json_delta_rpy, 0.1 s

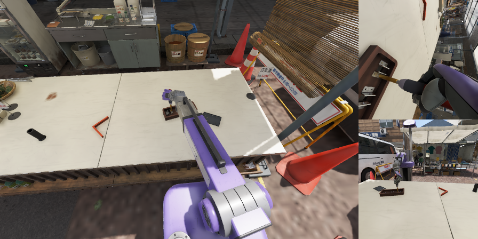R 773 164 909, 66 -30 -69, 30 95 -12, 6, tips 14 36 120, 20 61 122, 5 52 119, -12 55 120, -27 57 107. Base. Head -5 54. Camera 29 165 1653, 59 -5 -81, -9 -100 0

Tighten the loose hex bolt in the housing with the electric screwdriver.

{"arm": {"position": {"x": 0.2, "y": 0.0, "z": -0.5}, "grip": 0.01}}
